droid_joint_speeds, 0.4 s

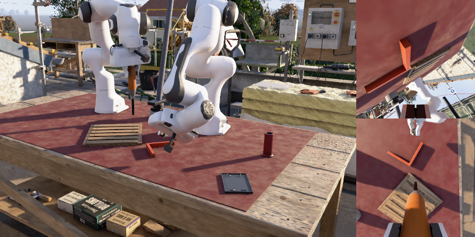R joints 31 22 28 91 -9 66 -20, 449 190 1098, 1 6 -100, 99 -17 0, 34. L joints -34 23 14 133 45 69 -14, 478 372 864, -16 -83 -53, 69 -48 54, 2. Camera 1625 1195 1341, -80 -52 -28, -55 84 1

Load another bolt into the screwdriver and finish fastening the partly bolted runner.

[0.00, 0.00, 0.00, 0.00, 0.00, 0.00, 0.00, 0.69, 0.13, 0.09, 0.13, 0.10, 0.44, 0.26, 0.81, 1.00]
